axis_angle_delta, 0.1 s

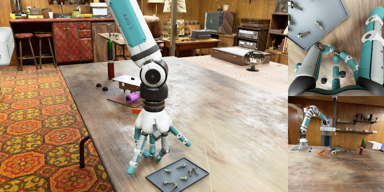R 515 -281 15, 0 0 -100, -25 97 0, 22, tips 0 -19 147, 108 -35 133, 11 15 147, -11 15 147, -111 -36 131. Base. Camera 230 -858 437, 38 86 -35, 92 -40 0

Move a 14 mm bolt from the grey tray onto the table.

position: 0.0 0.0 0.0; gripper: 2.2; thumb: 0.0 0.0 0.0; index: 0.6 -0.2 -0.6; middle: 0.0 0.1 0.0; ring: 0.0 0.0 0.0; little: -0.2 -0.1 -0.2
base: 0.0 0.0 0.0
